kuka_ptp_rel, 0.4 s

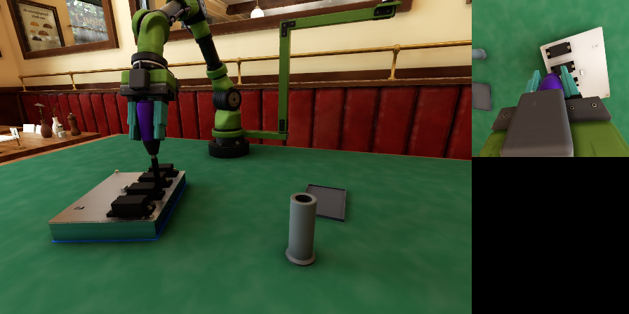R joints 24 21 37 98 -27 50 -13, 488 60 188, 36 10 -93, 28 -96 0, 41. Camera 831 410 283, -86 -40 -31, -40 91 -4

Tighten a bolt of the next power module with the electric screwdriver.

PTP_REL {A1 -0.05, A2 0.24, A3 -0.12, A4 0.06, A5 -0.06, A6 -0.32, A7 0.10}
GRIP(1.2)
